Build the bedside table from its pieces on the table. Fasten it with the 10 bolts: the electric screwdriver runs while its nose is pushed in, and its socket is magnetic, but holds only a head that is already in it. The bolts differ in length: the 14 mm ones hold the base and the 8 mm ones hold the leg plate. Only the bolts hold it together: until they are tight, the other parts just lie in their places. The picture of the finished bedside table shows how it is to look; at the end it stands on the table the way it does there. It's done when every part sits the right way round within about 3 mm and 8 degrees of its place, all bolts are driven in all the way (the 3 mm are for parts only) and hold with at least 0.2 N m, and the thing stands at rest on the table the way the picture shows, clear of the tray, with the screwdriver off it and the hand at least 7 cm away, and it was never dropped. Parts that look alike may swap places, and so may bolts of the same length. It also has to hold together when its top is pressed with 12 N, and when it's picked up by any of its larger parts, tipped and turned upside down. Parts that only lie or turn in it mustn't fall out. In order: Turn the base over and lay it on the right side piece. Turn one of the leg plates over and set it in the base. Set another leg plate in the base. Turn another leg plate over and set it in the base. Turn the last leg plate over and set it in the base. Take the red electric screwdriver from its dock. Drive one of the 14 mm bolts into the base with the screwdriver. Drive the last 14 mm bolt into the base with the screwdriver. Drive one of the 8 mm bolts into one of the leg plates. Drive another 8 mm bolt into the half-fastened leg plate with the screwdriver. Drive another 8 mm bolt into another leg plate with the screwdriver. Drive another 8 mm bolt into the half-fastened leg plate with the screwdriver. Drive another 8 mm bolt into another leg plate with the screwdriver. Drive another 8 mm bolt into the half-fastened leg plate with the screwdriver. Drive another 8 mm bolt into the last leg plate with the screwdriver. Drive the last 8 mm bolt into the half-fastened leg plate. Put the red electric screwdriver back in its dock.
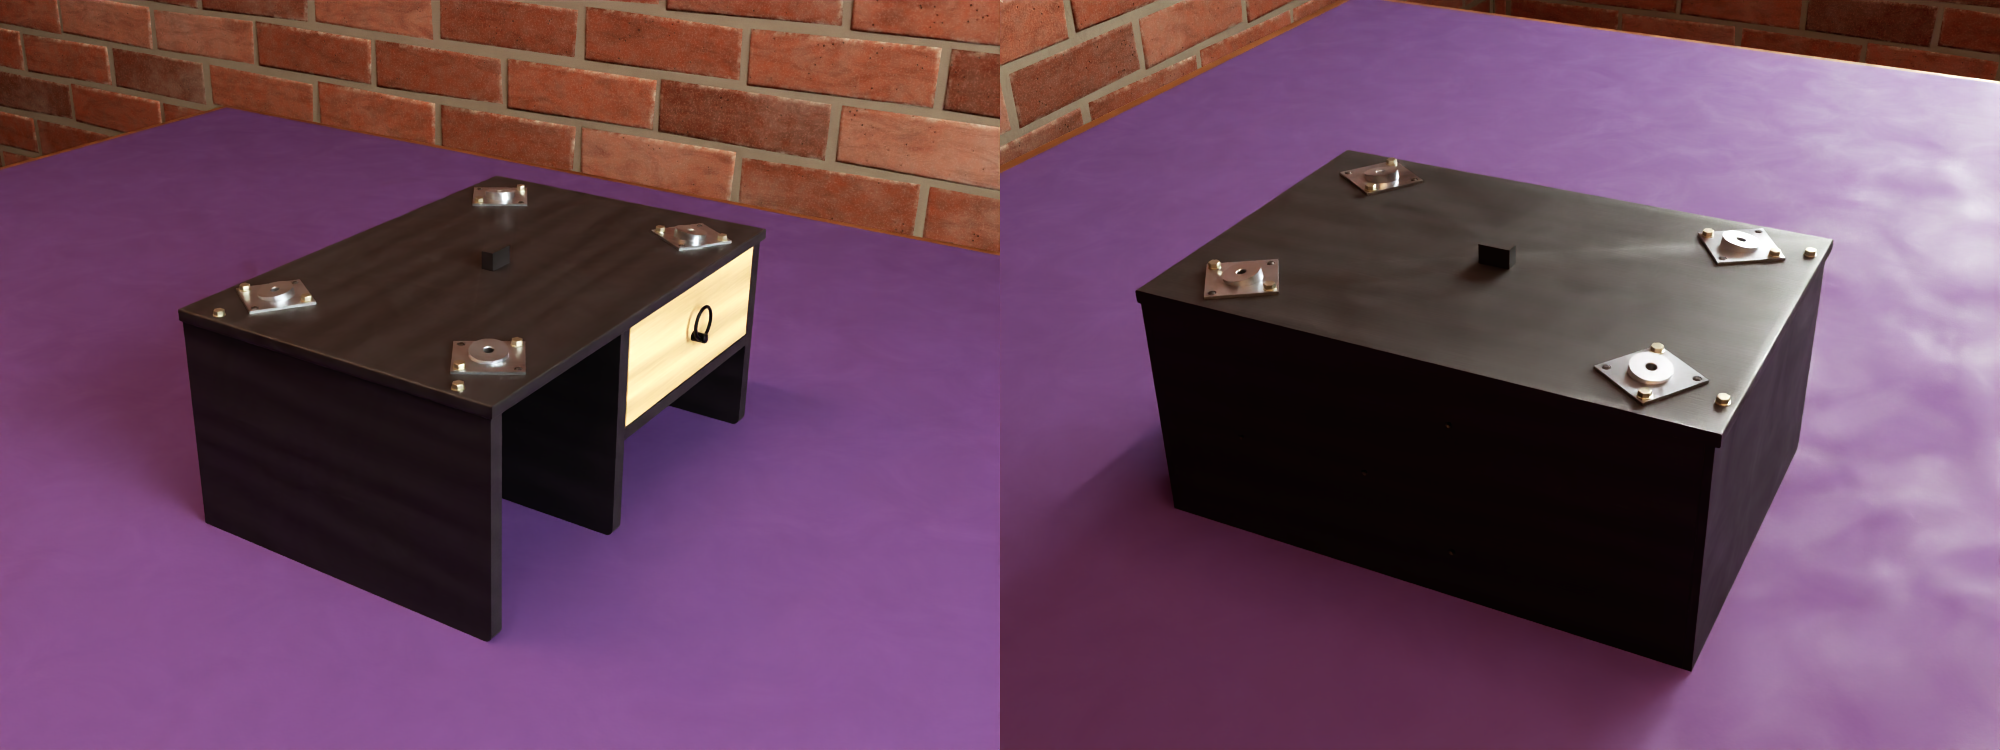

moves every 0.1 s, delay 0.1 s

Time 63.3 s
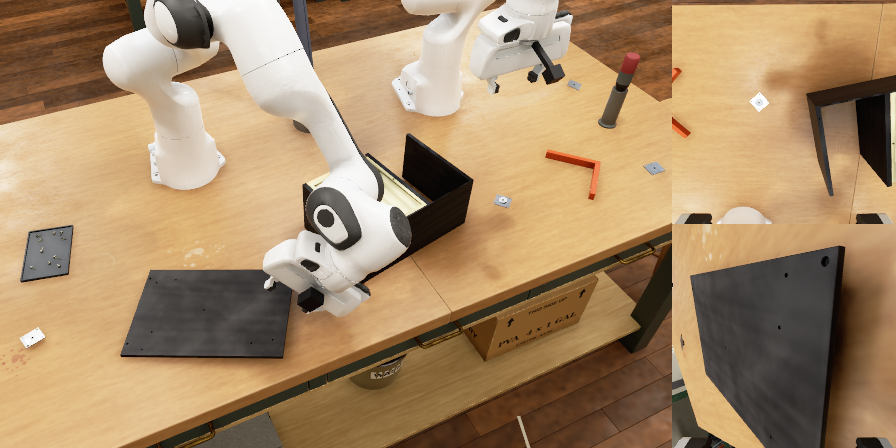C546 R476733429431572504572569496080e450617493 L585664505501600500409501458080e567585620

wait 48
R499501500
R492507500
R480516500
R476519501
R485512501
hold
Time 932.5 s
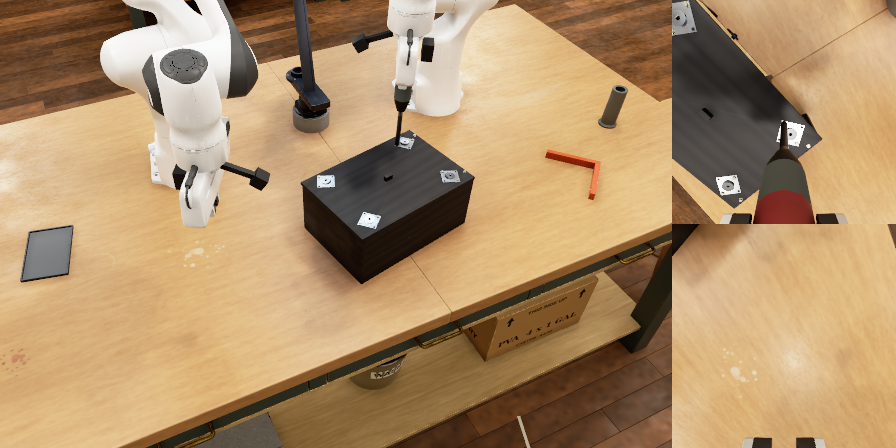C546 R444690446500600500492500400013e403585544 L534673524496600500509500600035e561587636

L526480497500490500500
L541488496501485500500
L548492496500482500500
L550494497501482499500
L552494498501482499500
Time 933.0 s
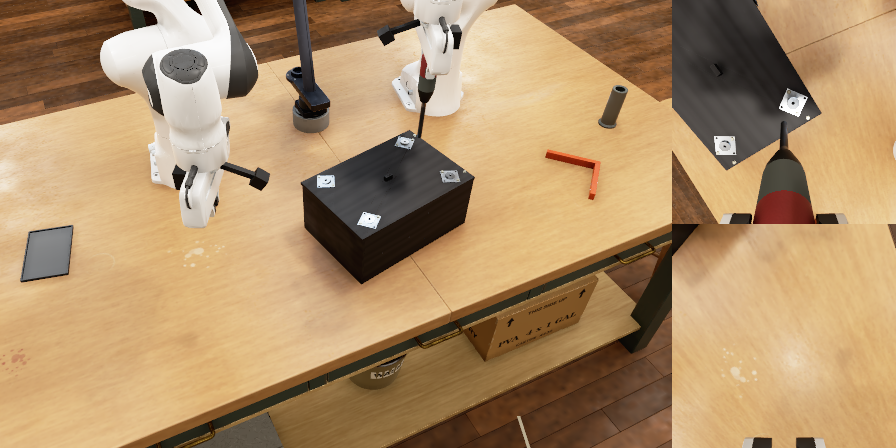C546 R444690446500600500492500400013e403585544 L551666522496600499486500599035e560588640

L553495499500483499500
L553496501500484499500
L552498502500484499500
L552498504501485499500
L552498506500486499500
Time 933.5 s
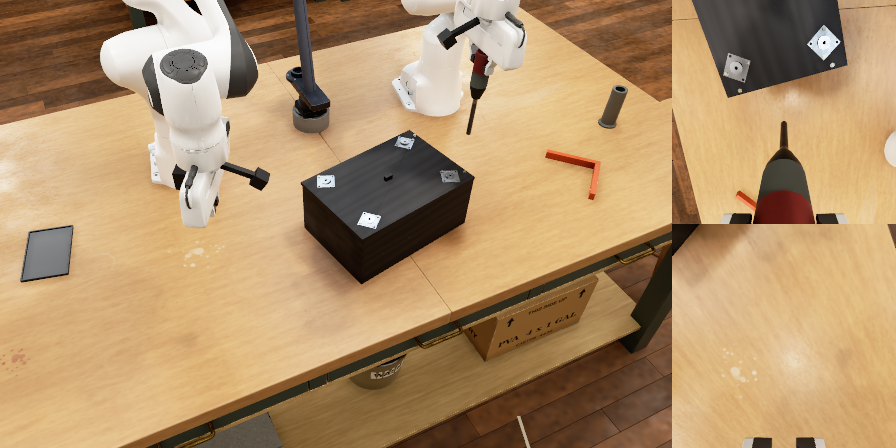C546 R444690446500600500492500400013e403585544 L576664523497600499460500592035e559588639

L551498510500486499500
L551499513500486499500
L551499516500486499500
L550499518500487499500
L548498521501487499500
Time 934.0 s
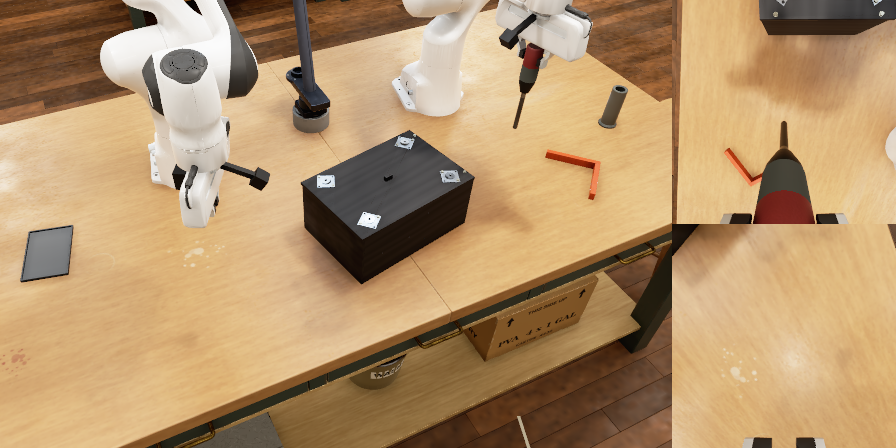C546 R444690446500600500492500400013e403585544 L605664529498600498436500577035e559588638

L547498524501487500500
L546498526500486500500
L545498529500486499500
L542498531500486499500e494500498
L540499533500486499500
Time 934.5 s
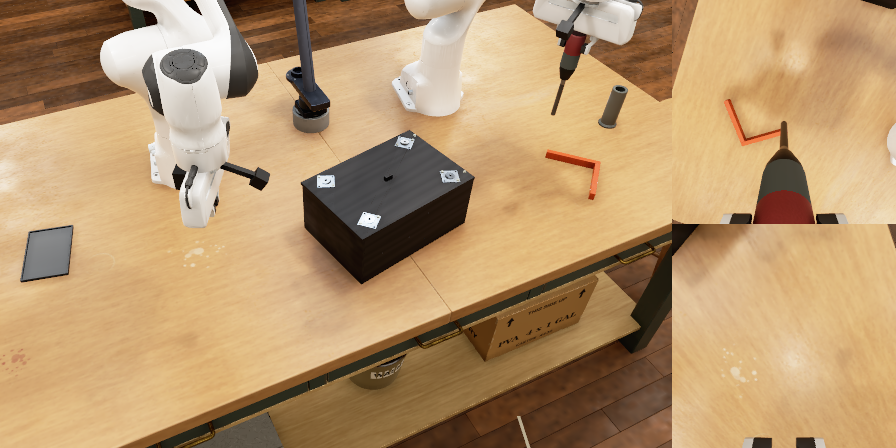C546 R444690446500600500492500400013e403585544 L627663541499600498421500561035e558588638

L539501534500485499500
L538502536500485499500
L536503538501484500500
L535502539500483500500
L532502540500483500500
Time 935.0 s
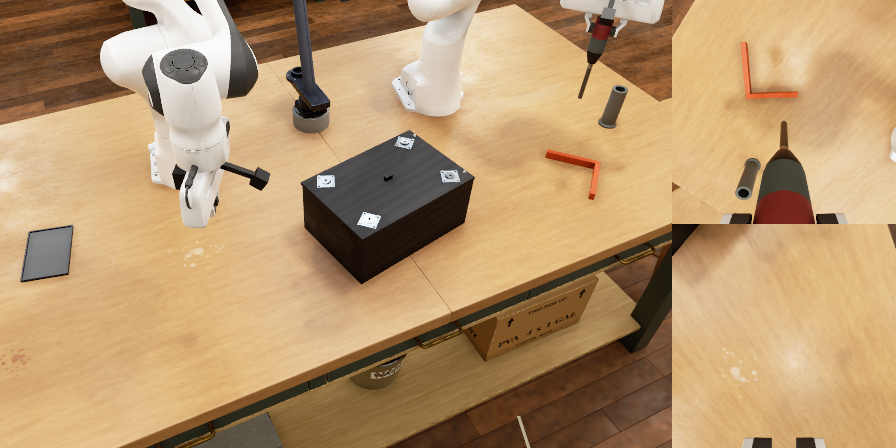C546 R444690446500600500492500400013e403585544 L647664560500600498407500538035e557588636

L530502541500482499500
L531503539501481499500
L535505536500481500500
L539506531500482500500
L542507528500483500500
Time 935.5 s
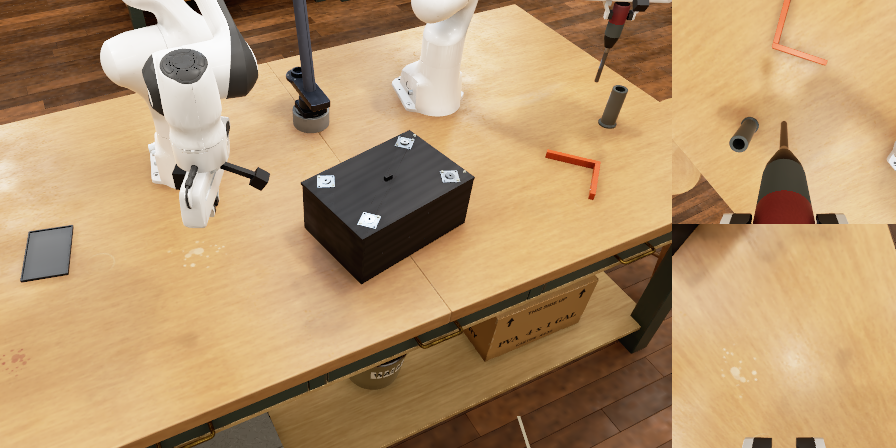C546 R444690446500600500492500400013e403585544 L664666580500600497400501505035e559587634

L543508523500484499500
L541510518500485499500
L534511513500488499500
L523512509500492500500
L512510504
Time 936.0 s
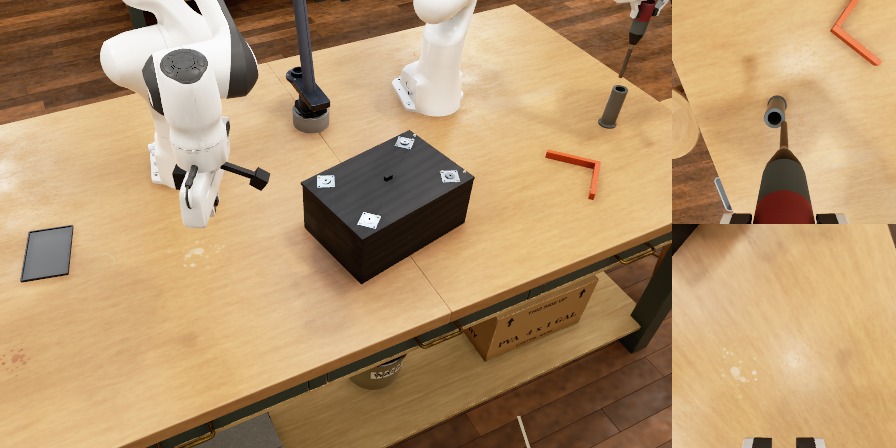C546 R444690446500600500492500400013e403585544 L685672592501600497403500476035e575585624

L504506500
L500502499500500499500
hold
hold
hold
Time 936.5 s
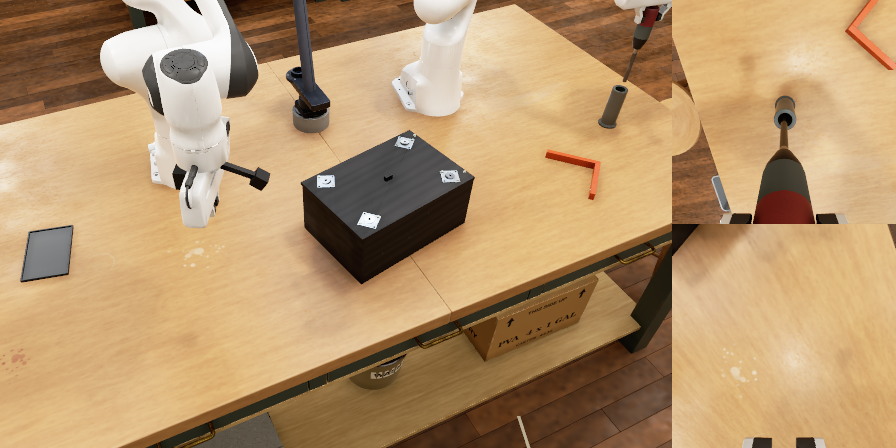C546 R444690446500600500492500400013e403585544 L687674592502600497403501475035e576585623

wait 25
L501501500
L501503500
L500510500
L499516499
L499523500
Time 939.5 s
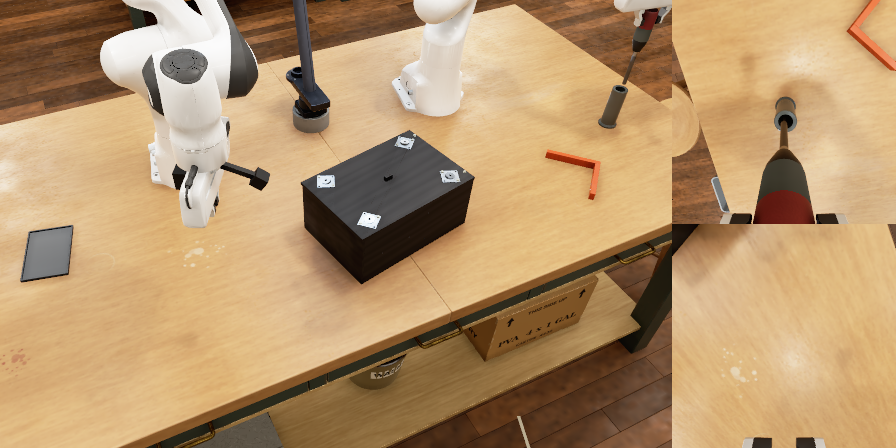C546 R444690446500600500492500400013e403585544 L687678592502600497403501475035e578585622

L499526500
L500527500
L500528500
L500527500
L500527500
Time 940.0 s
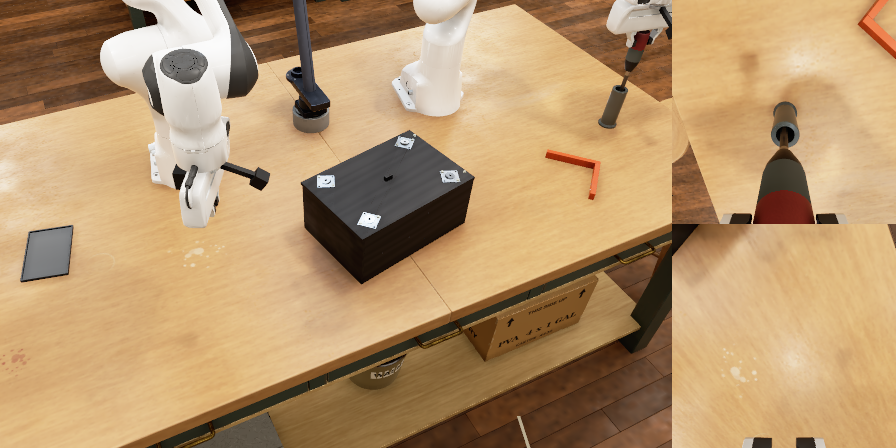C546 R444690446500600500492500400013e403585544 L687693592501600497403501475035e584586618

L500526500
L500525501
L499519501
L499512500
L500506500
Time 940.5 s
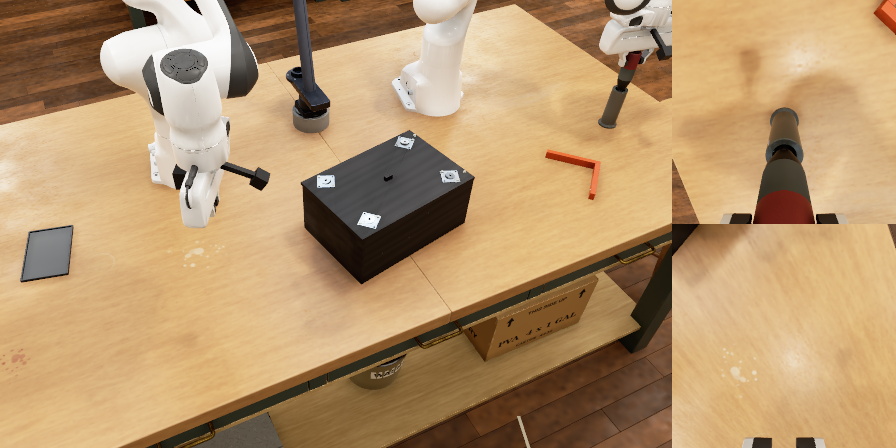C546 R444690446500600500492500400013e403585544 L687704592502600497403501475035e591587614

L500504500
L500502500
L500501499
hold
L501500500
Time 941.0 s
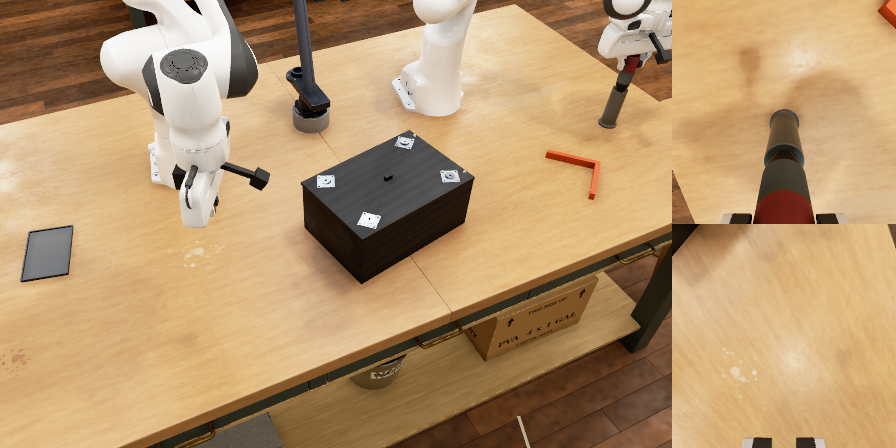C546 R444690446500600500492500400013e403585544 L687706592501600497403500475035e592587613

hold
hold
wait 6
L501500500500500499524
hold
hold
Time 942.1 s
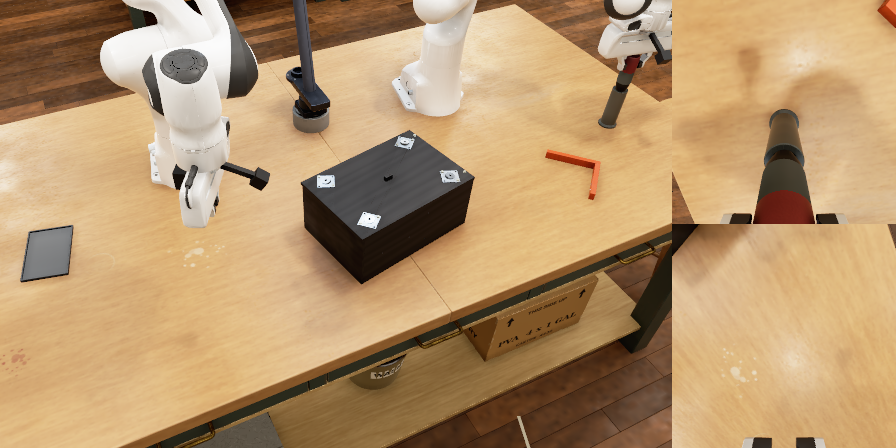C546 R444690446500600500492500400013e403585544 L687706592501600497403501475045e592587613

L499501500
hold
hold
L500499500
L500496500
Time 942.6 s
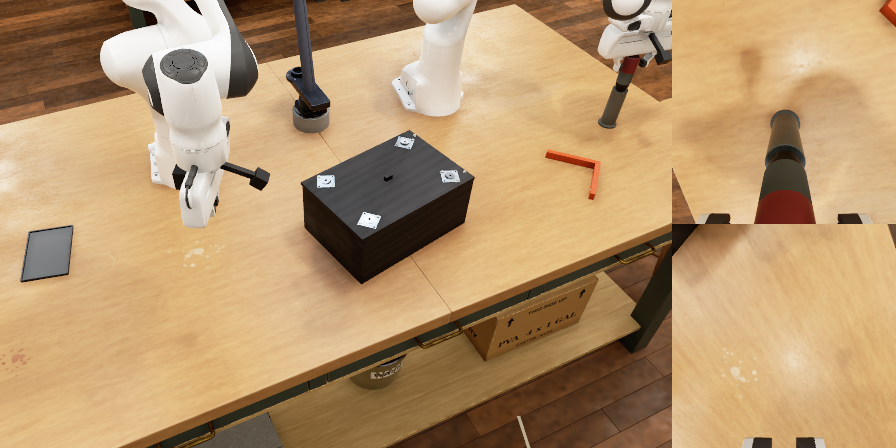C546 R444690446500600500492500400013e403585544 L687706592502600497403501475059e592587613

L500492501
L500486501
L500479502
L500474501
L500473501
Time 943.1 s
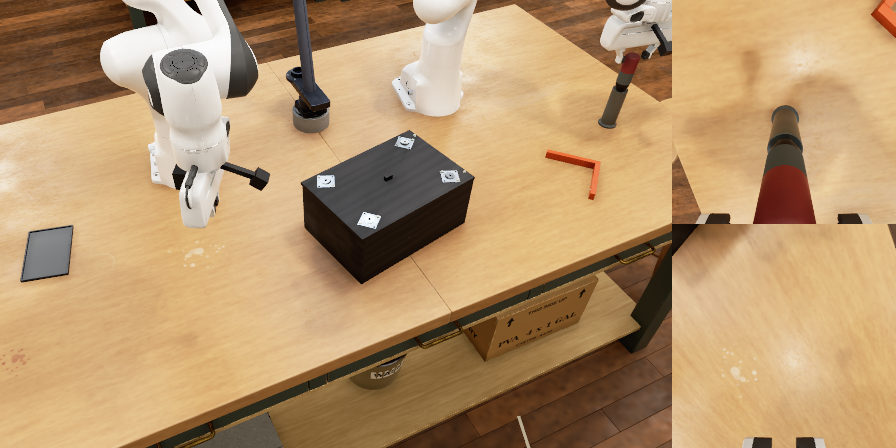C546 R444690446500600500492500400013e403585544 L687699593502600497403501475059e588586616

L499475500
L499480501
L500487500
L501493500
hold
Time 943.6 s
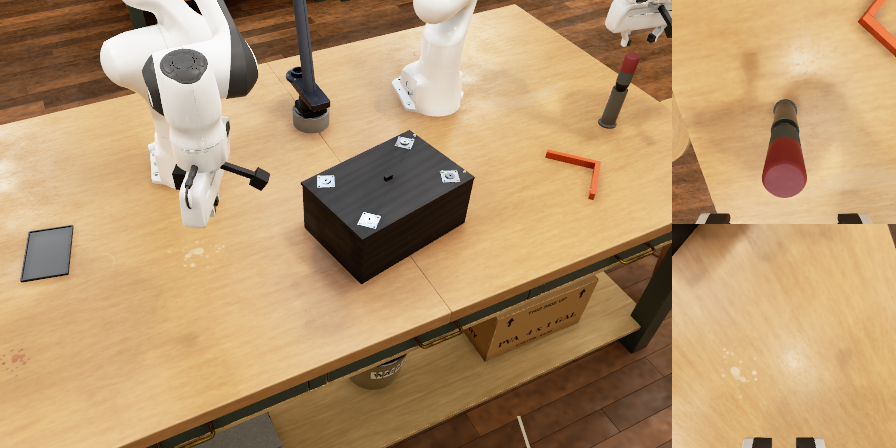C546 R444690446500600500492500400013e403585544 L687689593502600497403501475059e582585620

hold
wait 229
R500500500500500500540
R500500500500500500540
R500500500500500500540
R500500500500500500540
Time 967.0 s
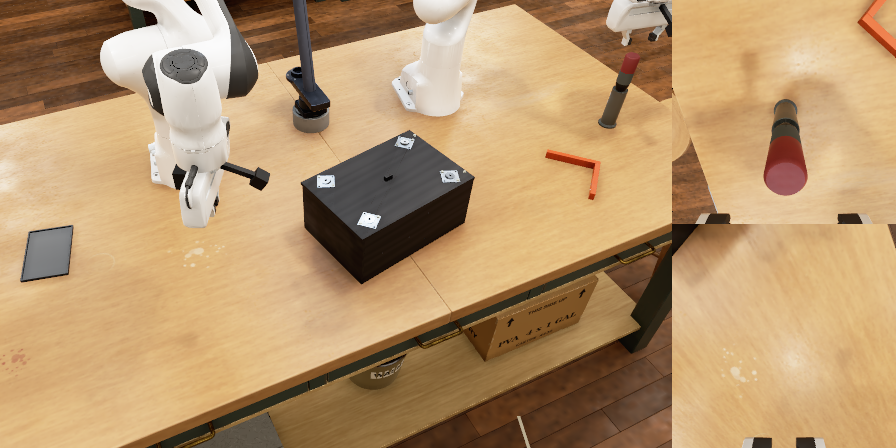C546 R444690446500600500492500400026e403585544 L687689593502600497403501475059e582585620

R500500500500500500527
hold
hold
hold
hold
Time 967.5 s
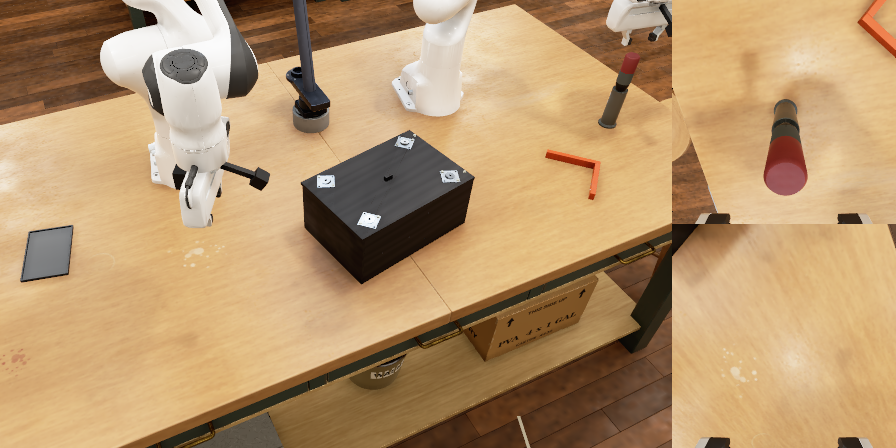C546 R444690446500600500492500400060e403585544 L687689593502600497403501475059e582585620

hold
hold
hold
hold
hold
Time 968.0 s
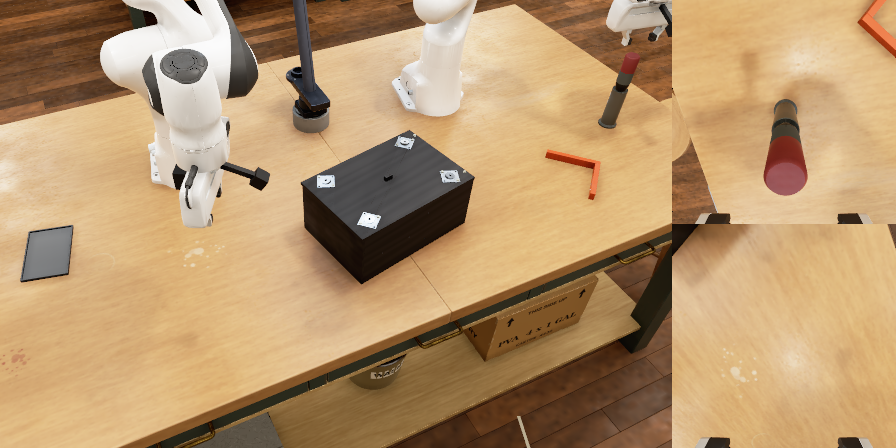C546 R444690446500600500492500400060e403585544 L687689593502600497403501475059e582585620

hold
hold
hold
hold
hold
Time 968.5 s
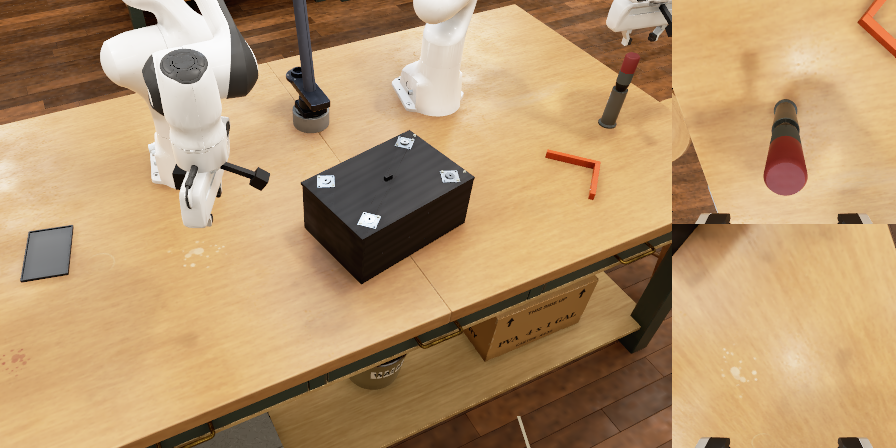C546 R444690446500600500492500400060e403585544 L687689593502600497403501475059e582585620

done
